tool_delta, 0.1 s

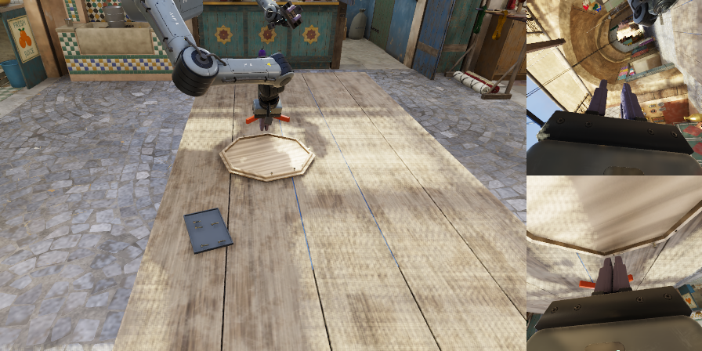R 7 538 1185, -11 89 43, -98 -2 -21, 6. L 118 184 1422, 4 -21 -98, 60 79 -14, 27. Base. Camera 595, 0 54 84, 100 -1 0

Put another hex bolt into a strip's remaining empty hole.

R503500505500500500494 L500500500
